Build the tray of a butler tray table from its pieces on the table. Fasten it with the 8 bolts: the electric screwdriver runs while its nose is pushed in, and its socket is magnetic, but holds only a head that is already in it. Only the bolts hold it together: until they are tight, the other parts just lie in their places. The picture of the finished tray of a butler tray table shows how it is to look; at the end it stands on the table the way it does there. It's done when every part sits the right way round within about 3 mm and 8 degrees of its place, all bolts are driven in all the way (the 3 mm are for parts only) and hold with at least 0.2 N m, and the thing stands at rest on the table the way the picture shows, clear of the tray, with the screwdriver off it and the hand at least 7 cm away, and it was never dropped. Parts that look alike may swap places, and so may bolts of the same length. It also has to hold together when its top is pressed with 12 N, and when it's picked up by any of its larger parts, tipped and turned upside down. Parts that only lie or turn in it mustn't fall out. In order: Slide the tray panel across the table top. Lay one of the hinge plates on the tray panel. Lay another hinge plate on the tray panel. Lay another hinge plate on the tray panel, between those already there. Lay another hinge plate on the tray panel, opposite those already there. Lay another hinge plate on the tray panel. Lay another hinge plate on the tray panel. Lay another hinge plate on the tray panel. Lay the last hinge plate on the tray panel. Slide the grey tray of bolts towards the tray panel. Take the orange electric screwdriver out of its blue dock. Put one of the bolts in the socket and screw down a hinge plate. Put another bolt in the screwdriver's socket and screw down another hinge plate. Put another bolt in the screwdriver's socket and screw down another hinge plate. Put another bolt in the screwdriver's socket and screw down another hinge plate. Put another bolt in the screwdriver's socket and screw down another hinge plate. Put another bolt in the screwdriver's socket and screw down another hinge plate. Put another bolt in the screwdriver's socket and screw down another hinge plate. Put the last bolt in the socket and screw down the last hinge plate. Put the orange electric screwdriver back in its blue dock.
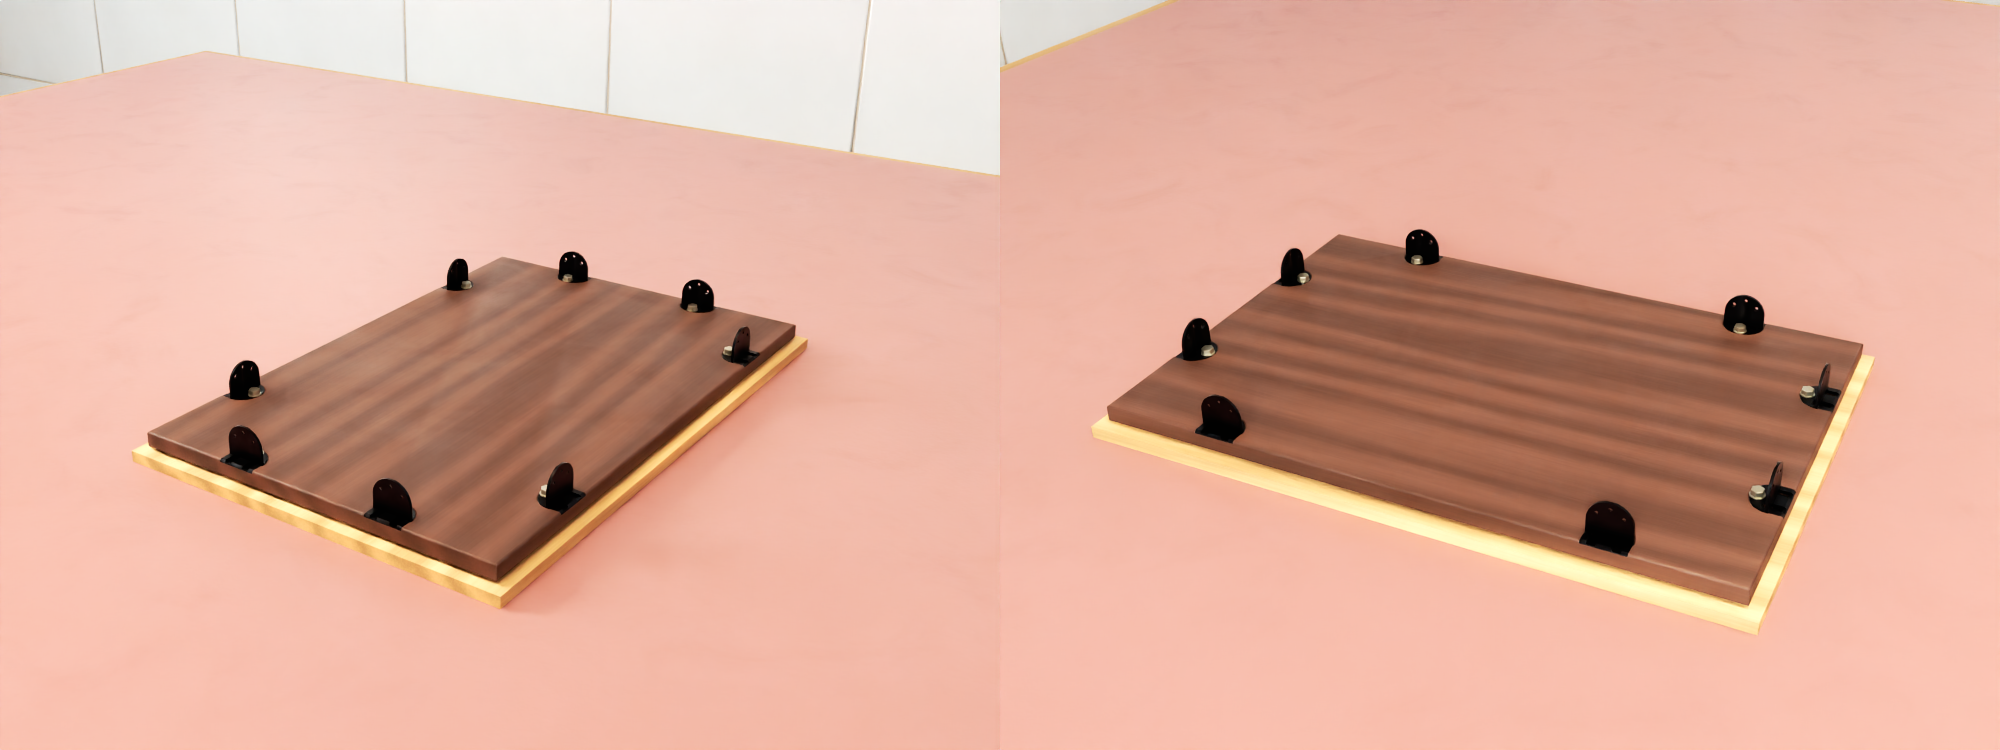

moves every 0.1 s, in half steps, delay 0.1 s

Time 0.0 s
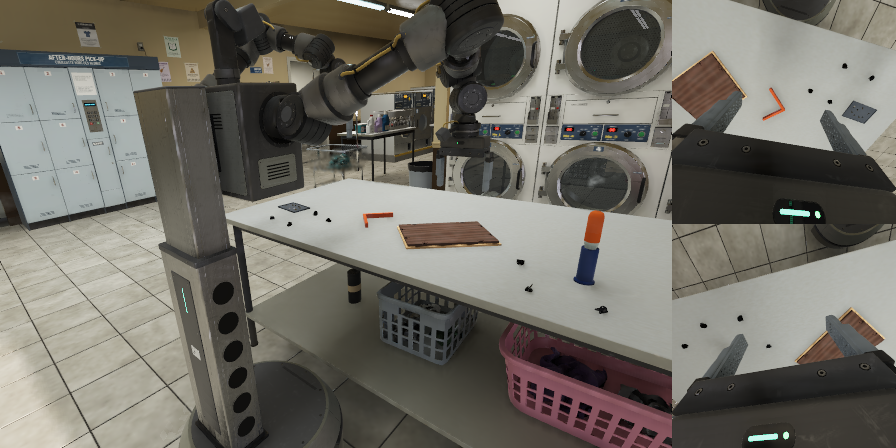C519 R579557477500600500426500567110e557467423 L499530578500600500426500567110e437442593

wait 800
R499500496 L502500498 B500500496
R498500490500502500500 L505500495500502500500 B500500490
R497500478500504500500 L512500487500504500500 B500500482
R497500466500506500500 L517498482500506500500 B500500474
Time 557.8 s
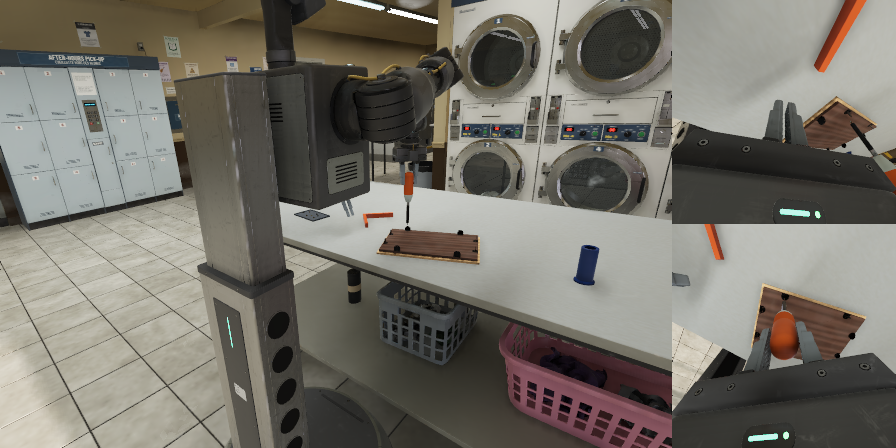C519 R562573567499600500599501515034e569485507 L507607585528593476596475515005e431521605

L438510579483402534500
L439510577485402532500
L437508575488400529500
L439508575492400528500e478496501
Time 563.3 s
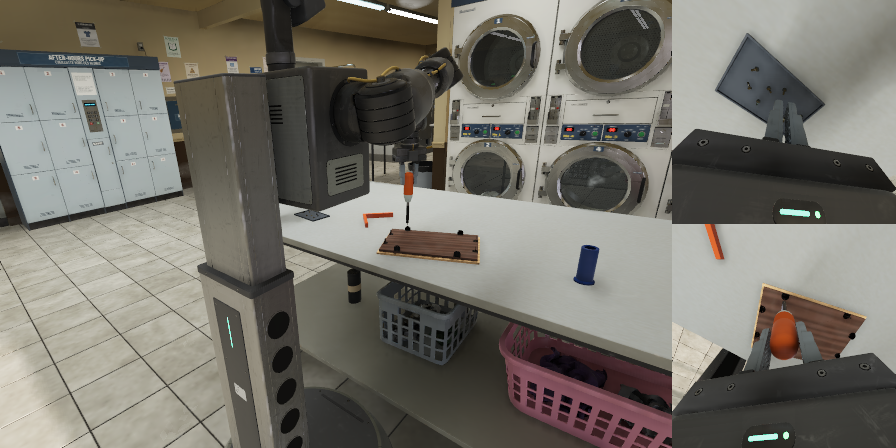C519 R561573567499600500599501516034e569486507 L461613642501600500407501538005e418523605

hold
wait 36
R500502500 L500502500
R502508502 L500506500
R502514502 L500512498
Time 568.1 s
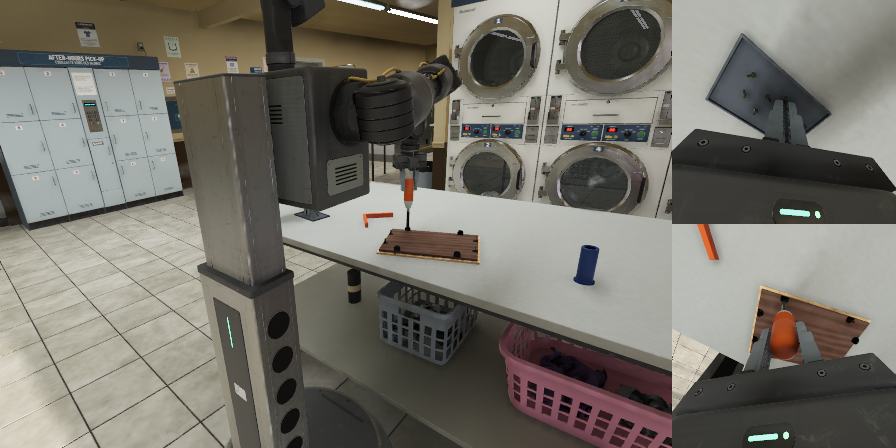C519 R562579567499600500599501516034e569490508 L461621642500600499407500538005e421527604

R500502500 L500506500
R500502500
R500502500 L500504500
hold
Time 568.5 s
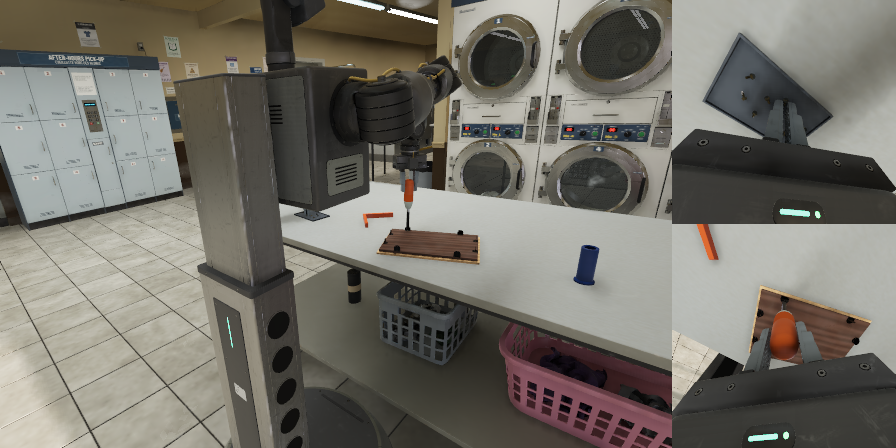C519 R562580567499600500599501516034e568490508 L461622642500600500407500538005e421528604

hold
R500498500500500498500
hold
hold
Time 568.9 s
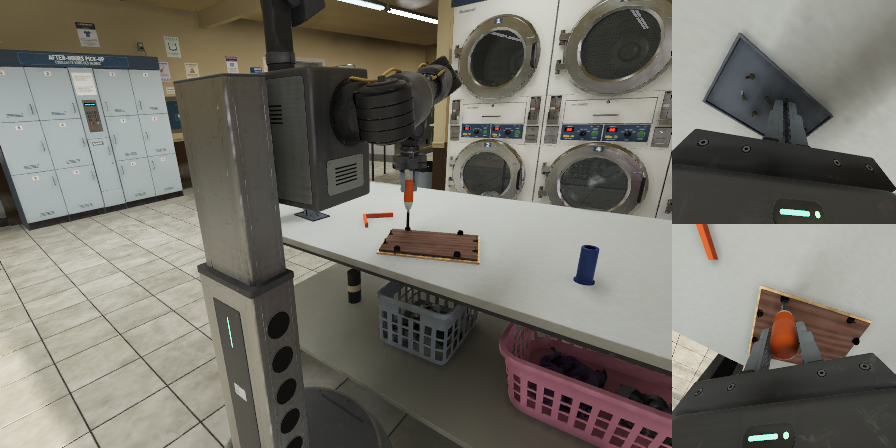C519 R562580567499600500599501516034e568490509 L461622642500600500407500538005e421528604

hold
hold
hold
hold
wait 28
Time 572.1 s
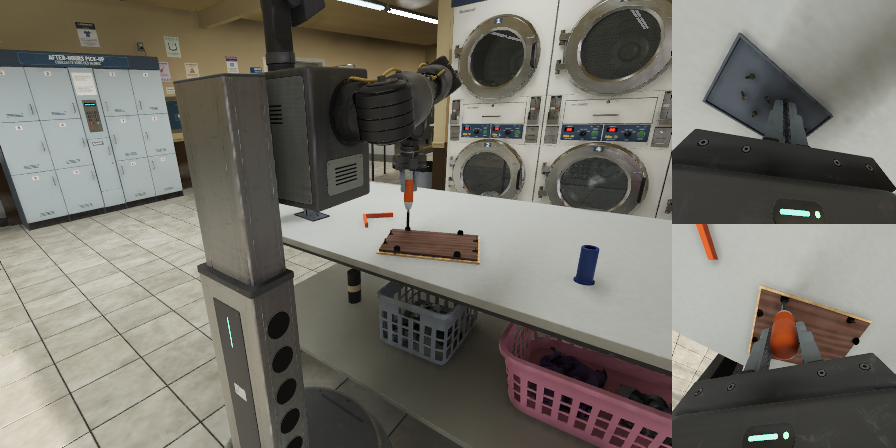C519 R562580567499600500599501516034e568490508 L461622642500600500407500538005e421528604

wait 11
L500504500500500500495
hold
hold
hold
hold
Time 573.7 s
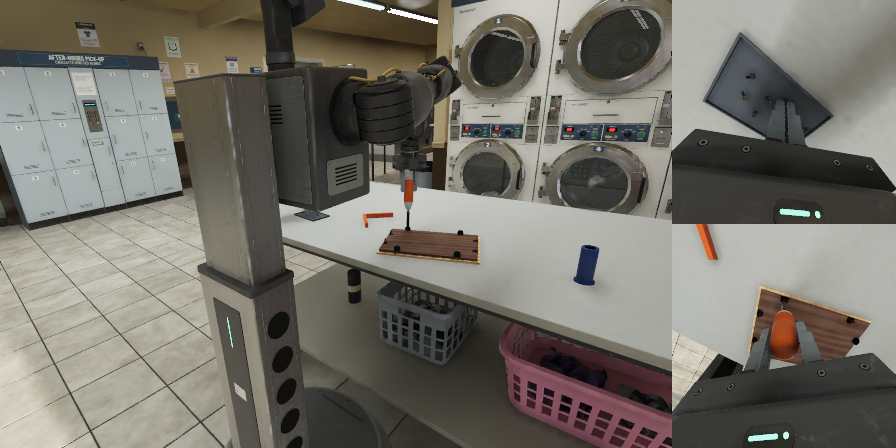C519 R562580567499600500599501516034e568490508 L461622642500600500407500538001e421528604

R500502500
R500506500
R500510500 L500496500
R500512500 L500486500
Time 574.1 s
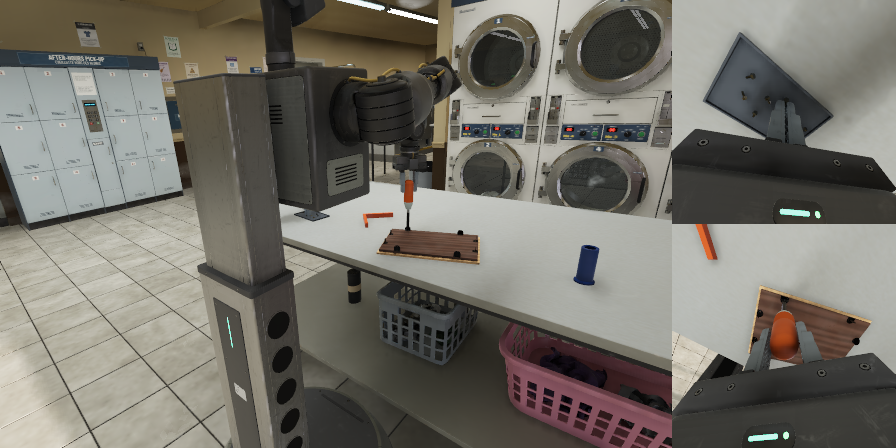C519 R562580567499600500599501515034e568491509 L461622642500600500407500538002e421528604

R500512500 L502470500500504500500
R500512500 L507456494500508498500
R502512498 L517454482499524496500
R502514498 L528460469499542494500e484470503
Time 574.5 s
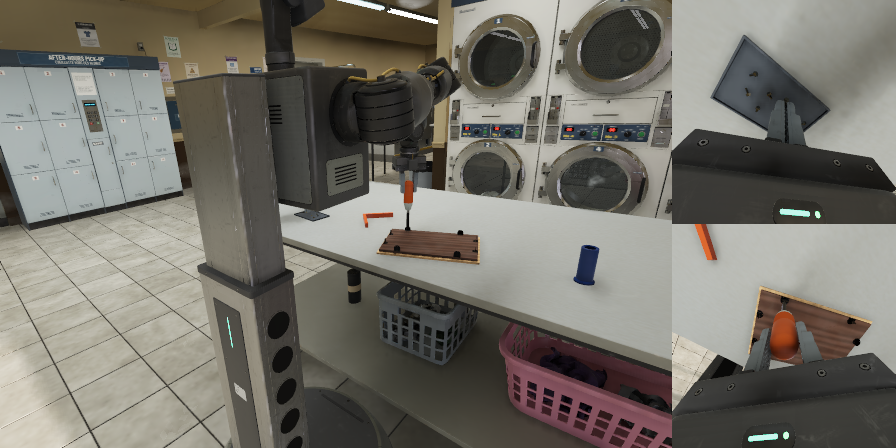C519 R562581567499600500599501515034e568491509 L462617641500600500408500540002e419525605

L544474449498566490500
R502514498 L557486434499584488500
L564496427501596485500
L569498423502602483500
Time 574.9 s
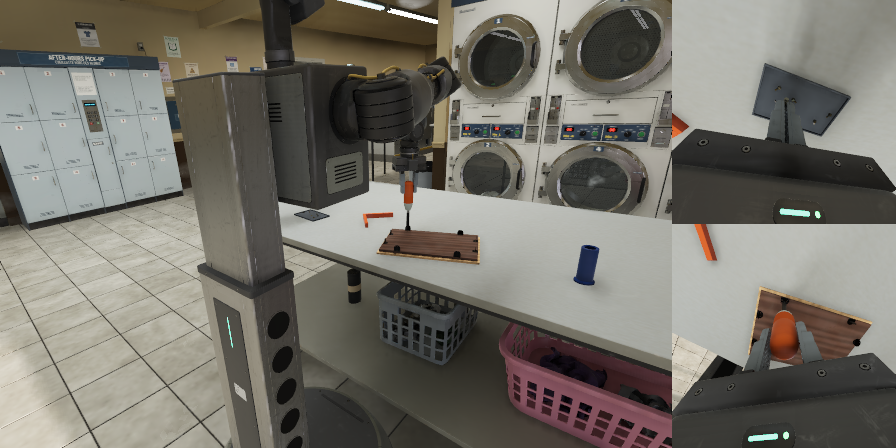C519 R562581567499600501599500515034e568491509 L470610632506600498433505574002e416521605

L571500421506604480500
L570504419508602480500e506500501
L571504421512602479500
L573500424513602477500
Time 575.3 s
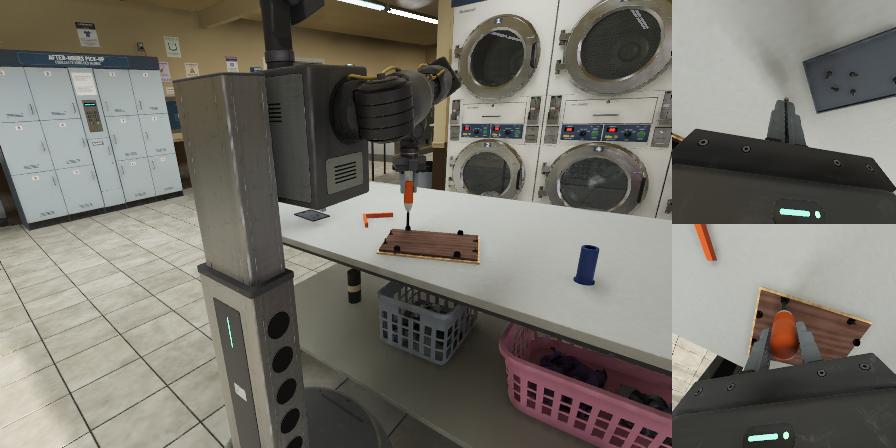C519 R562581567499600501599500515034e568491509 L483610616516599495499506600002e417522605

L571502425515602476500
L571506421519600475500
L568508419523600474500e531508499
L566506420525598474500
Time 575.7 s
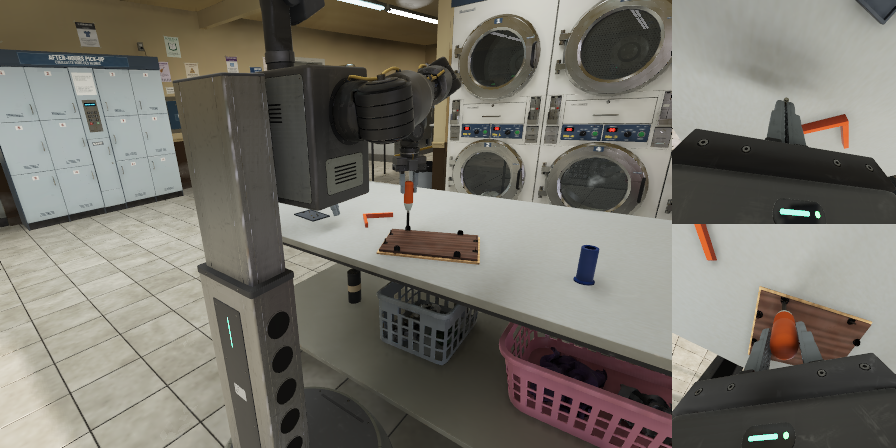C519 R562581567500600501599500515034e568491509 L497611600527596490565490576002e422523605

L567504424527596474500
L569506421530596471500
L569504423532596470500
L568500426534594470500e544508496
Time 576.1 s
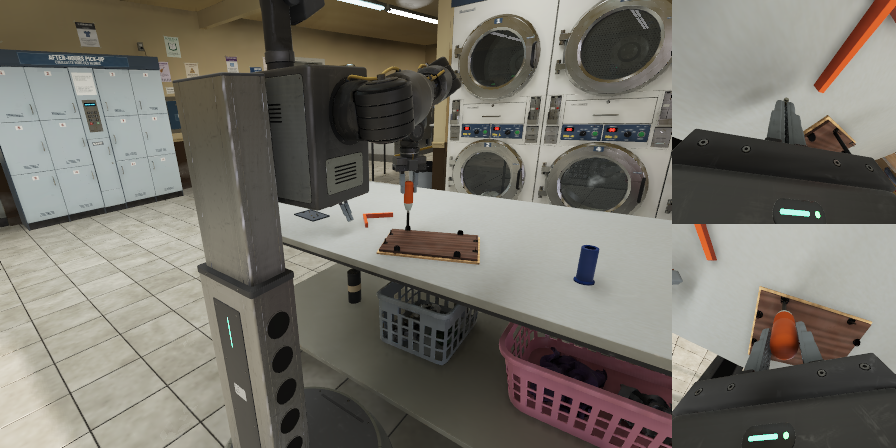C519 R562581567499600501599500515034e568491509 L512612582538591486592462506002e431526604

L569498425538594467500
L573498424540592467500
L573498422544592466500
L573496420546590465500e564508484
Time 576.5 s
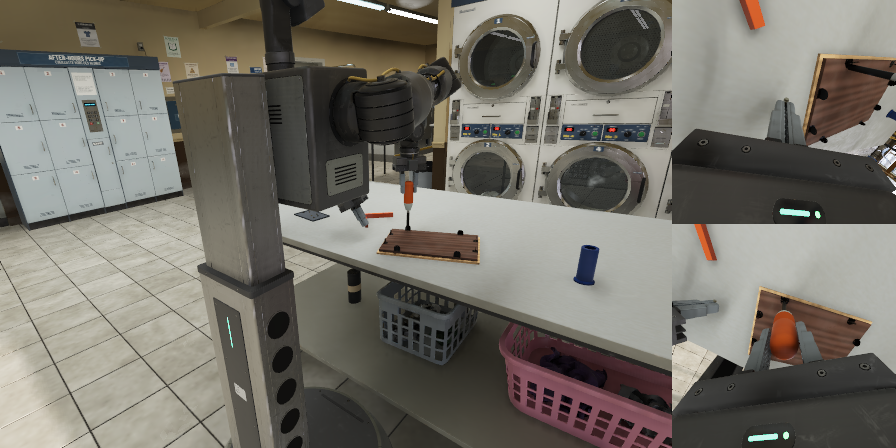C519 R562581567500600501599500515034e568491509 L524612568546587482570452448002e439528603

L569498421548588465500
L568498426549584464500
L563506433548580465500
L560510438546574467500
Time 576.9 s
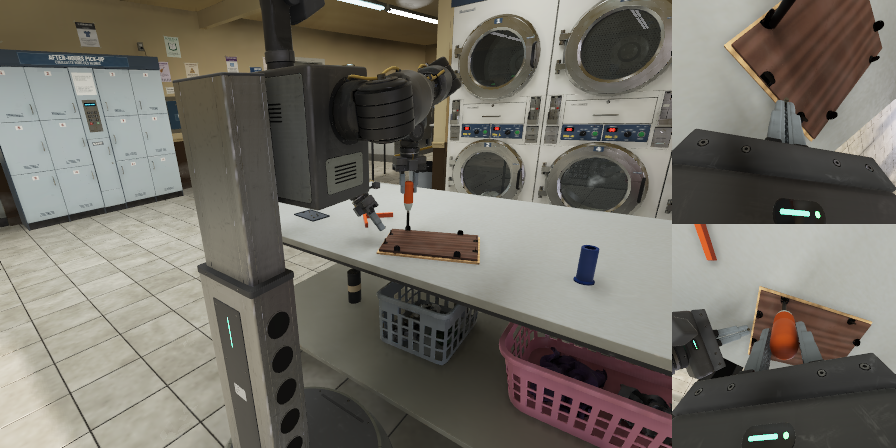C519 R562581567499600501599500515034e568491509 L538611552555581479513467407002e452530599

L548516448539558473500
L532520460530542479500
L517522476518524488500
L508522490507510494500e510512492
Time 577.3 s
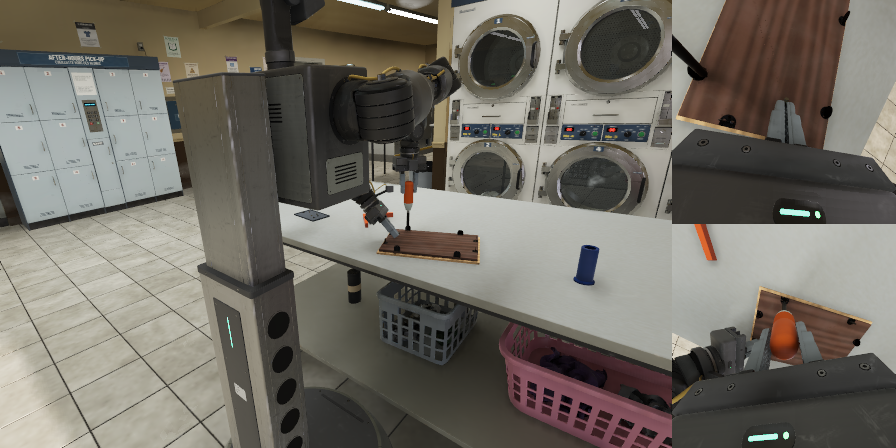C519 R562581567499600501599501515034e568491509 L548615540561576476466498406002e462535594

L502518498
L498512500
L498506500500500500500
hold
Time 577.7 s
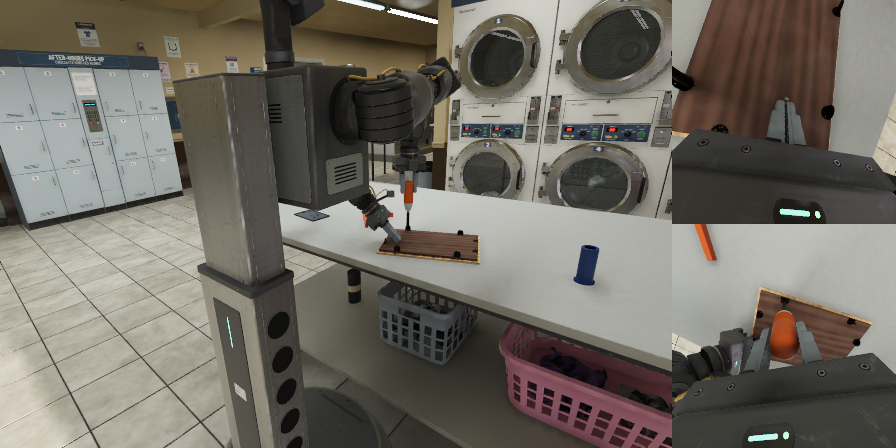C519 R562581567499600501599500515034e568491509 L549617540562575476464500407002e463536593

hold
hold
hold
hold
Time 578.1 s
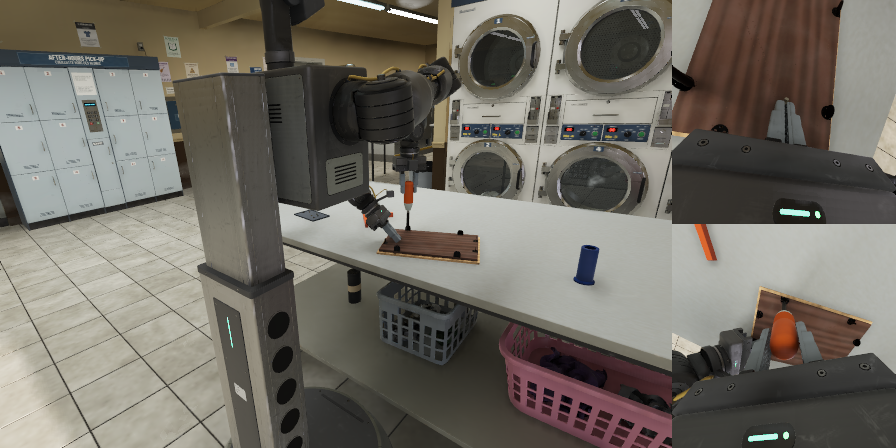C519 R562581567499600501599500515034e568491509 L549617540562575476464500407002e463536593

hold
hold
hold
hold
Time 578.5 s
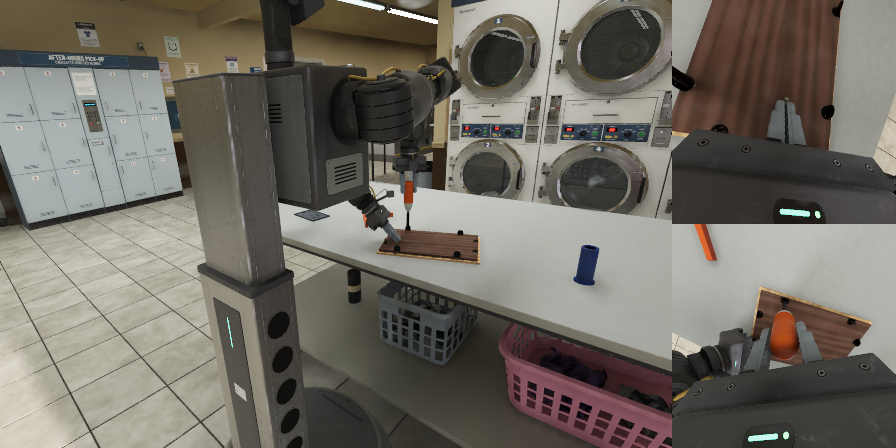C519 R562581567499600501599500515034e569491509 L549617540562575476464500407002e463536593

hold
hold
hold
hold
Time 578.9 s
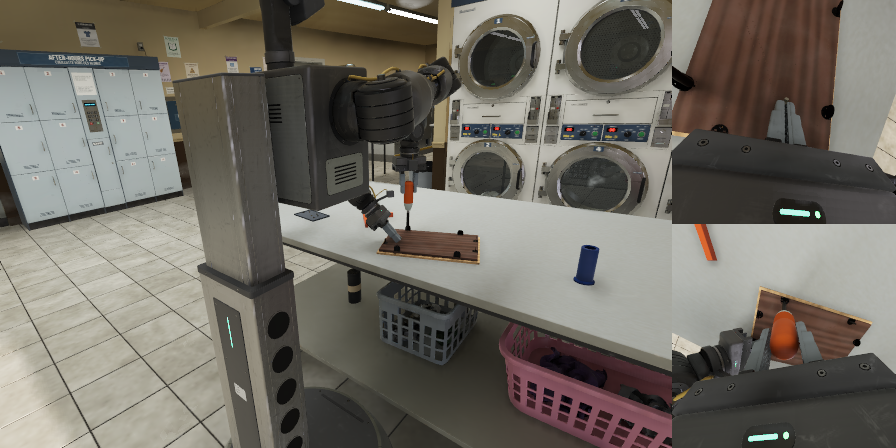C519 R562581567500600501599500515034e569491509 L549617540562575476464500407002e463536593

hold
hold
hold
hold
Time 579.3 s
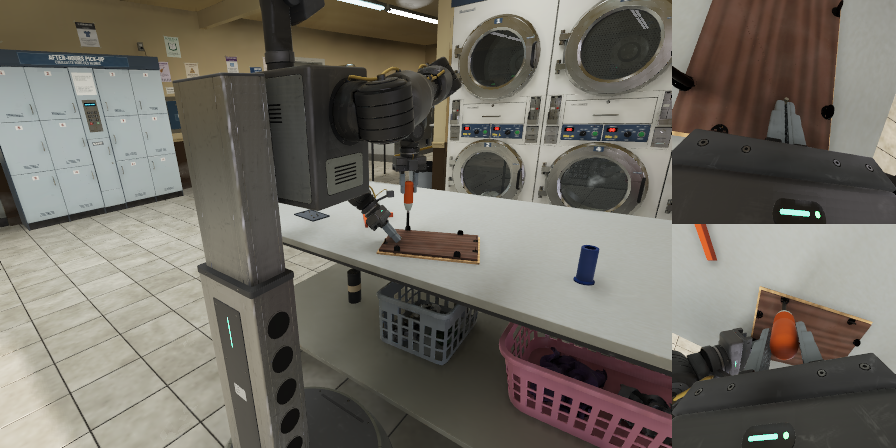C519 R562581567499600501599501515034e569491509 L549617540562575476464500407002e463536593

hold
R502512498
R502508498
R502504498
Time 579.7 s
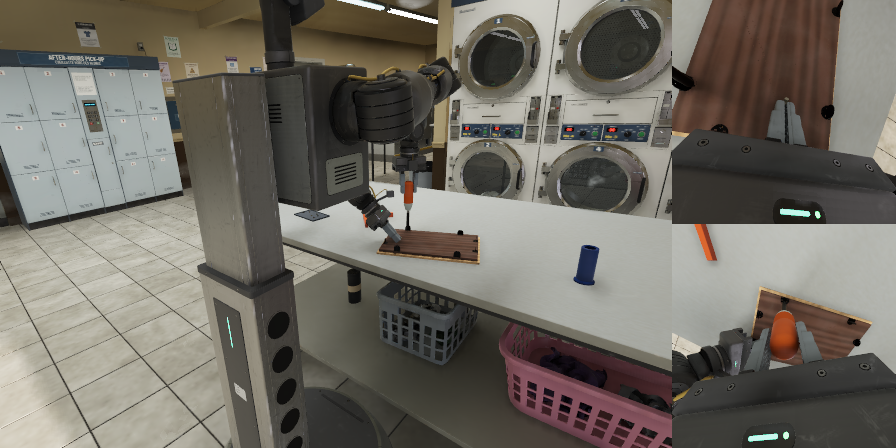C519 R562581567500600501599500515034e569491509 L549617540562575476464500407002e463536593

R502504498
R502504498
R502506498
R502510498
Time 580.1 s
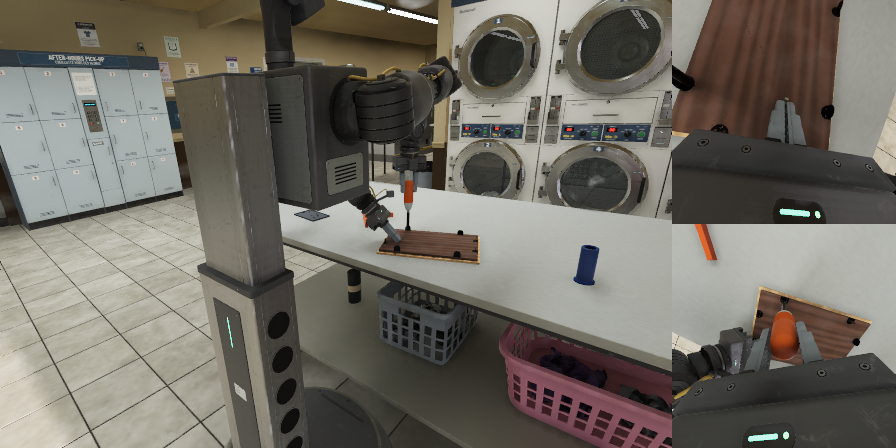C519 R562581567499600501599500515034e569491508 L549617540562575476464500407002e463536593

R501514496
R501516496
R502514498
R502514498
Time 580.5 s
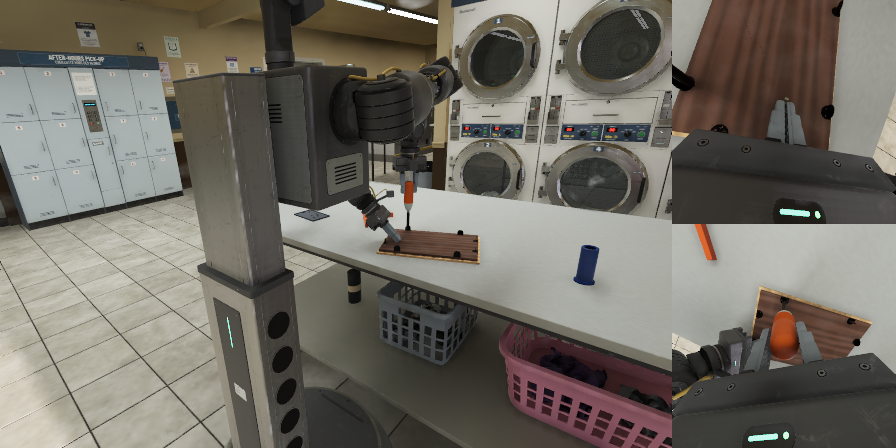C519 R562581567499600501599500516034e569491508 L549617540562575476464500407002e463536593

hold
hold
hold
hold
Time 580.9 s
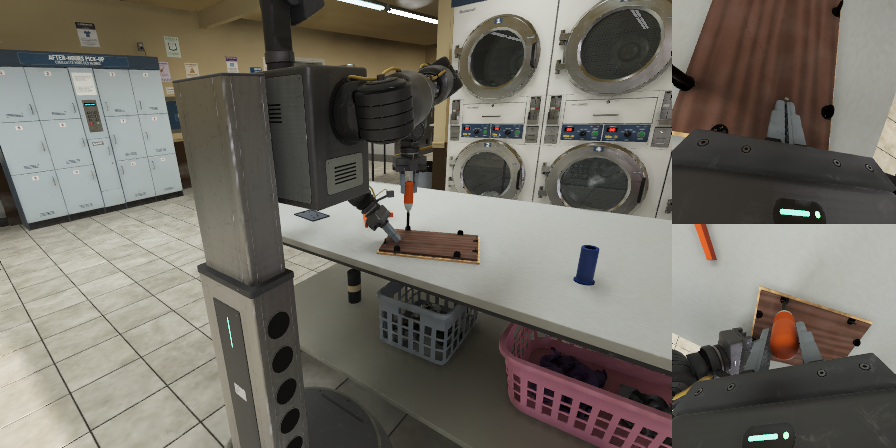C519 R562581567499600501599500515034e569491508 L549617540562575476464500407002e463536593

hold
hold
hold
hold
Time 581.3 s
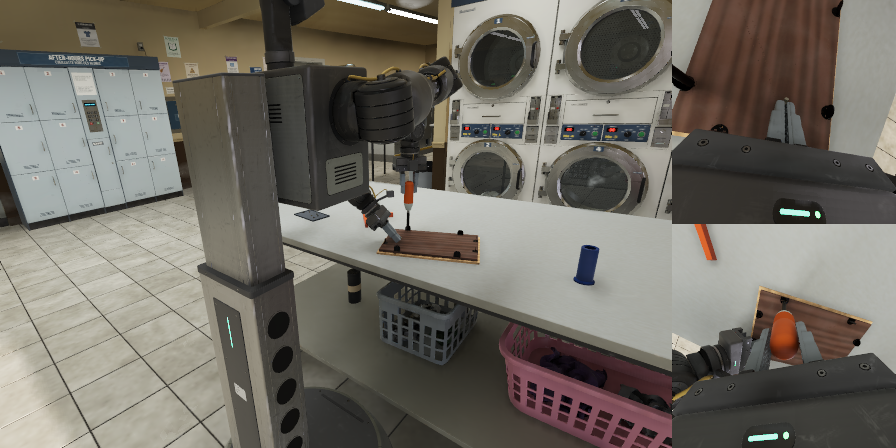C519 R562581567499600501599500515034e569491508 L549617540562575476464500407002e463536593

hold
hold
hold
hold
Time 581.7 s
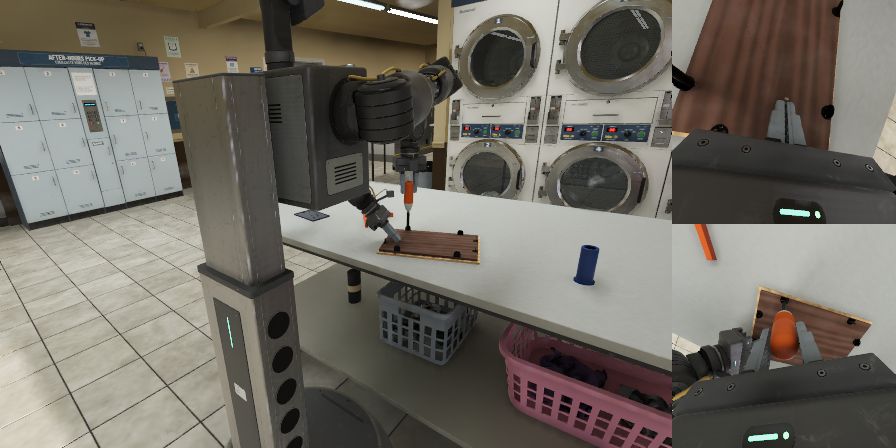C519 R562581567499600501599500515034e569491508 L549617540562575476464500407002e463536593

hold
hold
hold
hold
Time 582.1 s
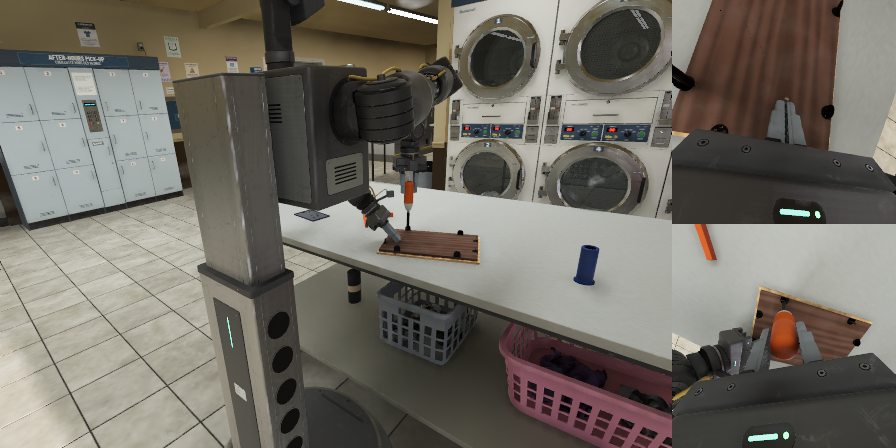C519 R562581567499600501599500515034e569491508 L549617540562575476464500407002e463536593

hold
hold
hold
hold
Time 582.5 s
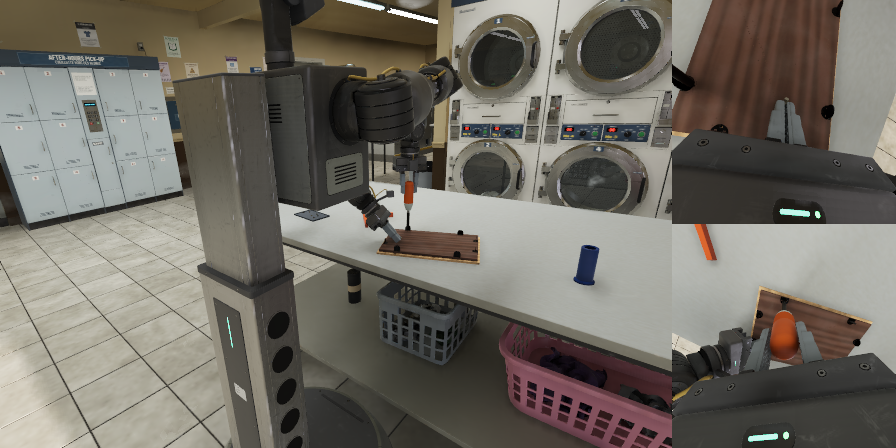C519 R562581567499600501599500515034e569491508 L549617540562575476464500407002e463536593

hold
hold
hold
hold
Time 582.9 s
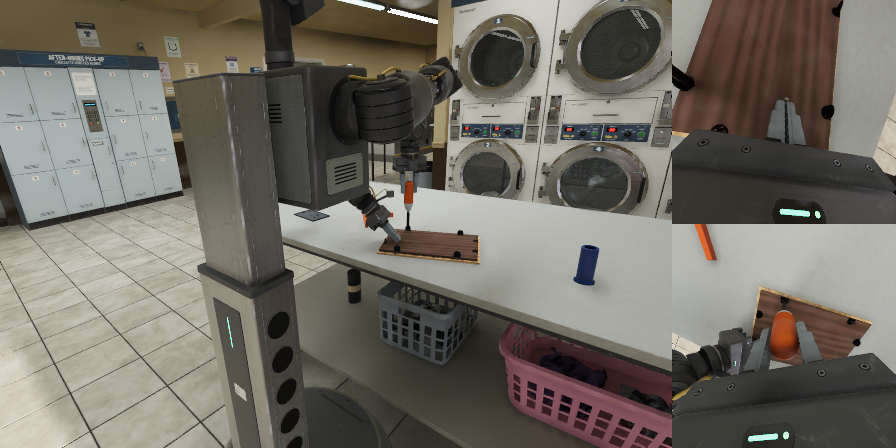C519 R562581567499600501599500515034e569491508 L549617540562575476464500407002e463536593

hold
hold
hold
hold
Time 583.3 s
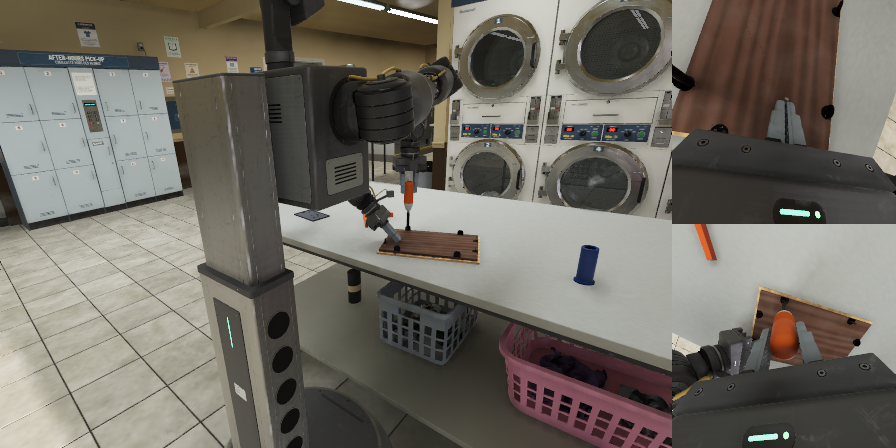C519 R562581567499600501599500515034e569491508 L549617540562575476464500407002e463536593

hold
hold
hold
hold
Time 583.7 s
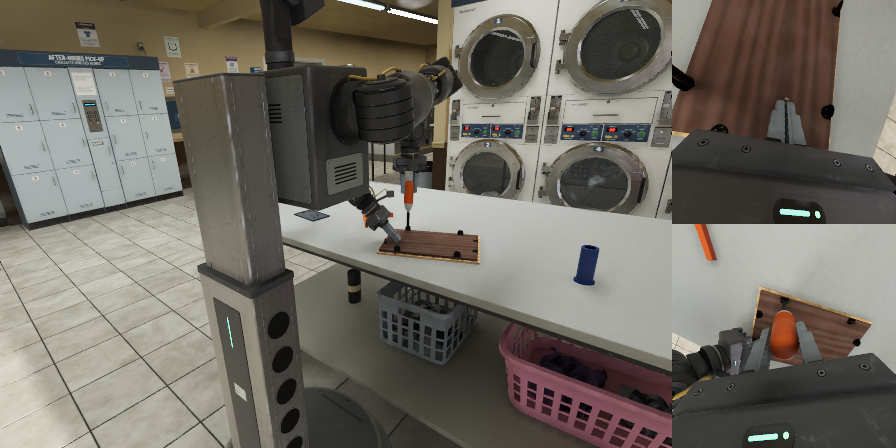C519 R562581567499600501599501515034e569491508 L549617540562575476464500407002e463536593

hold
hold
hold
hold
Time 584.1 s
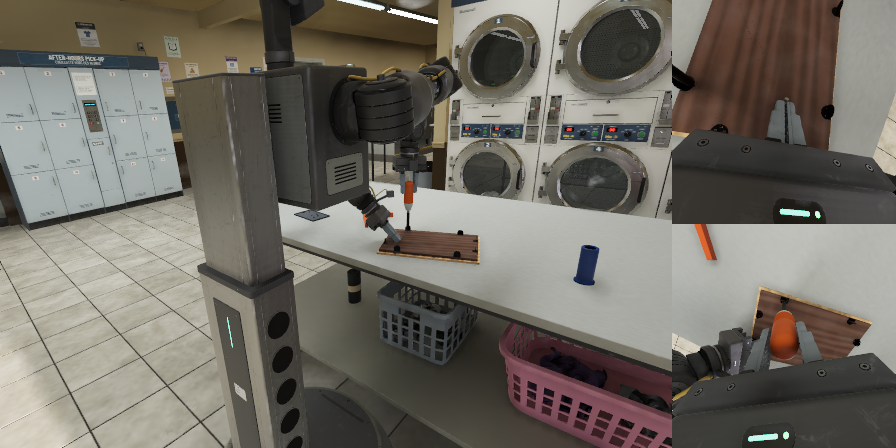C519 R562581567499600501599500515034e569491508 L549617540562575476464500407002e463536593

R502512498
R500510500
R500506500
hold
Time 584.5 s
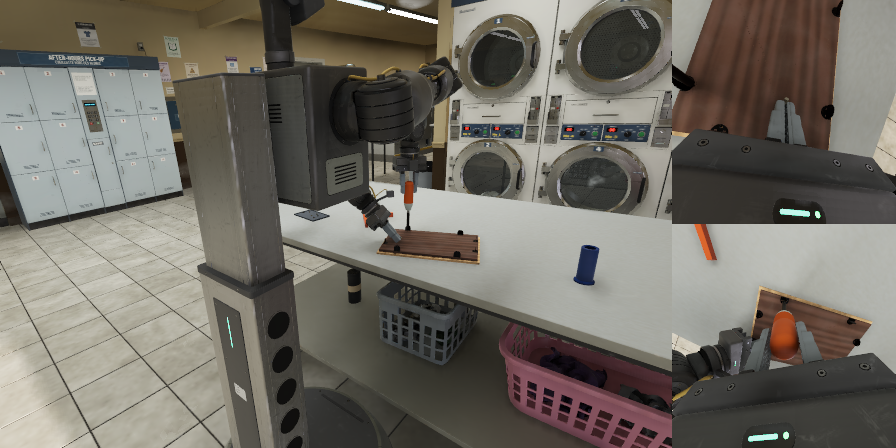C519 R562581567499600501599500515034e569491508 L549617540562575476464500407002e463536593

R502506498
R502506498
hold
R500512498
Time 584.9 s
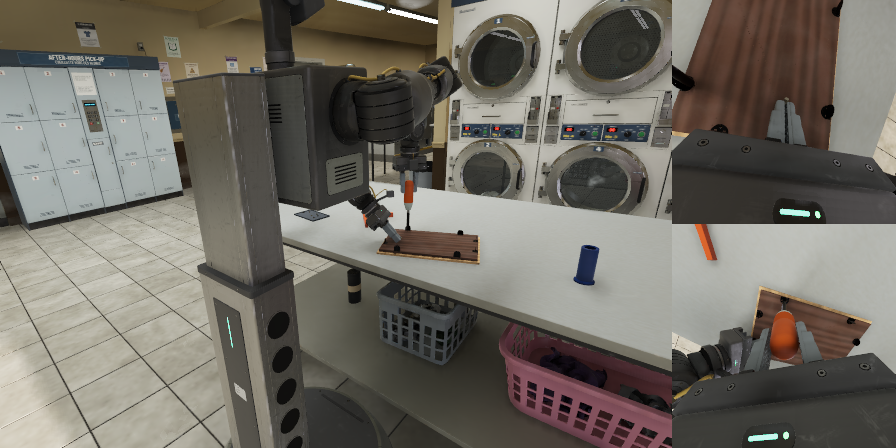C519 R562581567499600501599500515034e569491508 L549617540562575476464500407002e463536593

R500514498
R500516498
hold
R502514498
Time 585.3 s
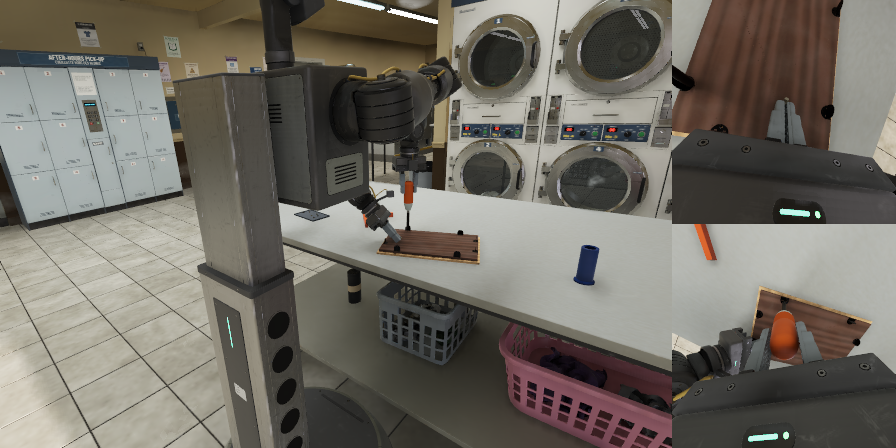C519 R562581567500600501599500515034e569491508 L549617540562575476464500407002e463536593

hold
hold
hold
hold
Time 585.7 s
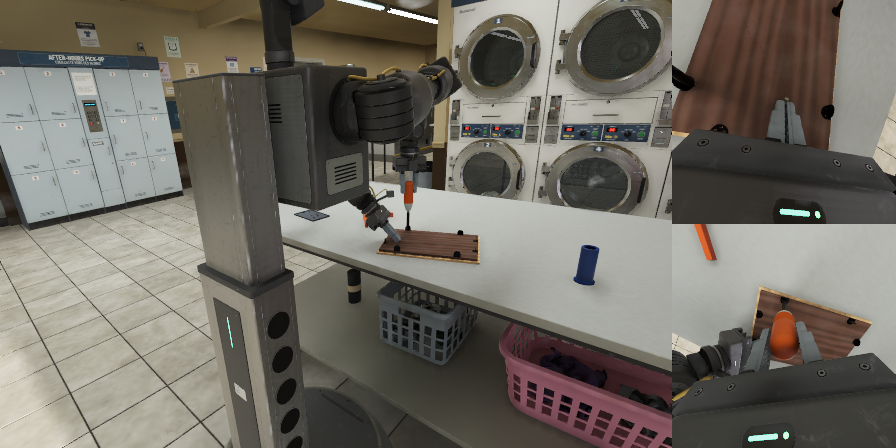C519 R562581567500600501599500515034e569491508 L549617540562575476464500407002e463536593

hold
hold
hold
hold
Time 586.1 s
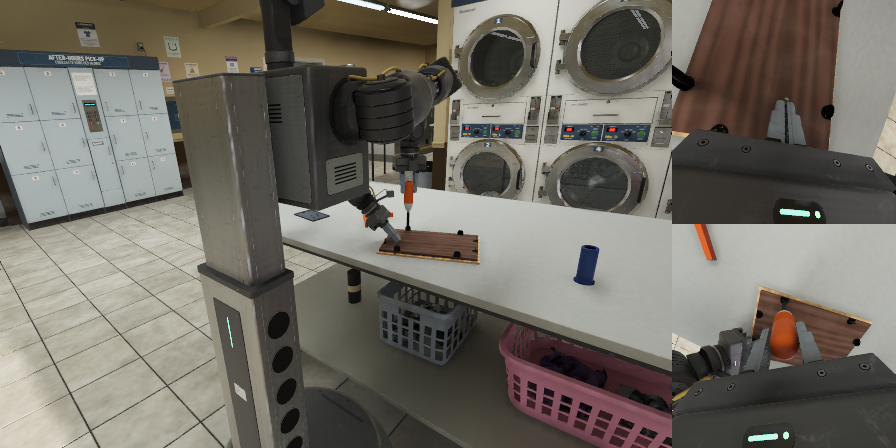C519 R562581567499600501599500515034e569491508 L549617540562575476464500407002e463536593

hold
hold
hold
hold
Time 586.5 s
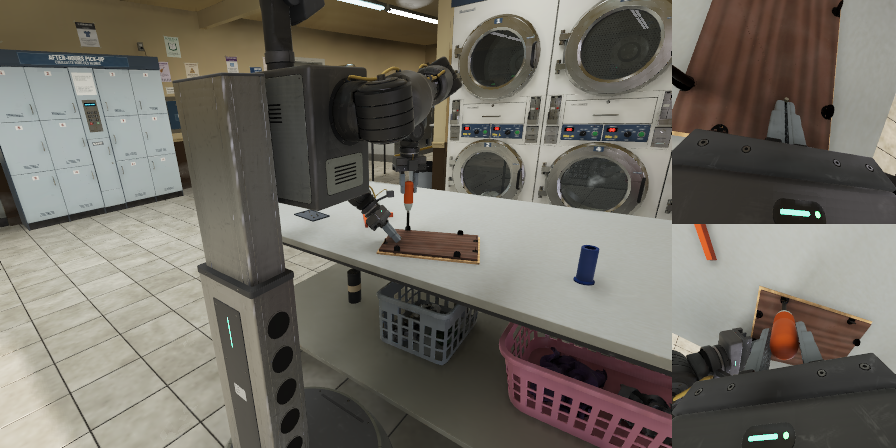C519 R562581567500600501599500515034e569491508 L549617540562575476464500407002e463536593

hold
hold
hold
hold
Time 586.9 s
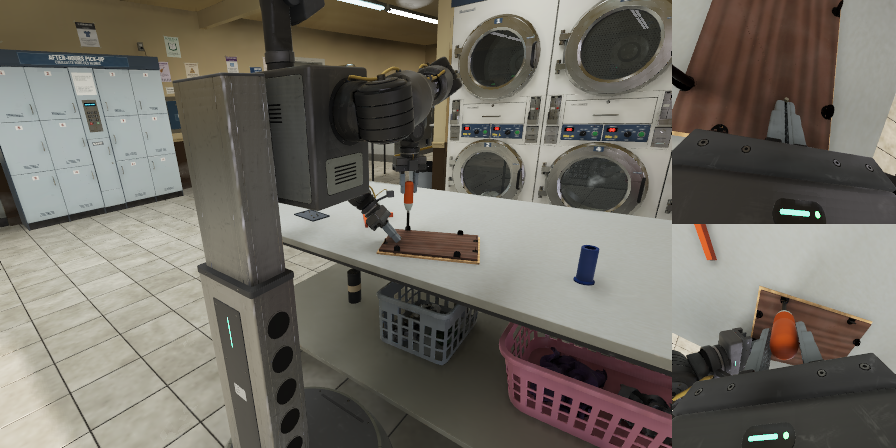C519 R562581567499600501599500515034e569491508 L549617540562575476464500407002e463536593

hold
hold
hold
hold
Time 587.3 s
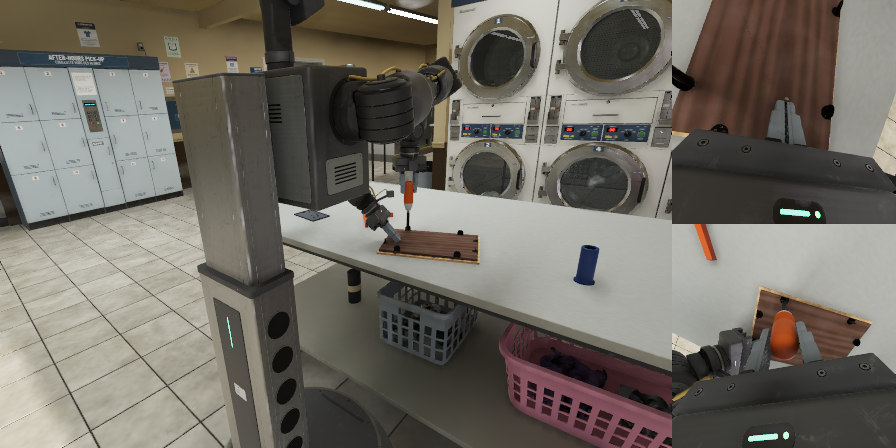C519 R562581567500600501599500515034e569491508 L549617540562575476464500407002e463536593

hold
hold
hold
hold
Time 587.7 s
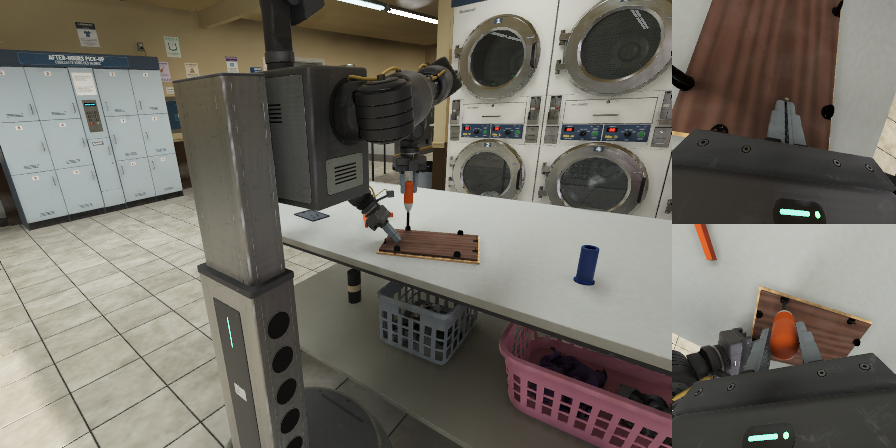C519 R562581567500600501599500515034e569491508 L549617540562575476464500407002e463536593

hold
hold
hold
hold
